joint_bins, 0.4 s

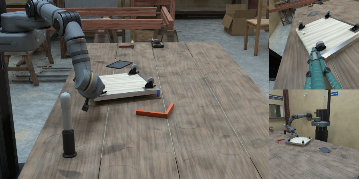R joints 31 26 87 67 -4 104 131, 427 -174 60, 1 89 -45, 87 22 45, 13. Torso joints 787. Base. Camera 611 -1843 649, -1 94 -33, 100 0 -1

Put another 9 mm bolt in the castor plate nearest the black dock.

129 129 127 129 126 128 127 27 128 128 128 128
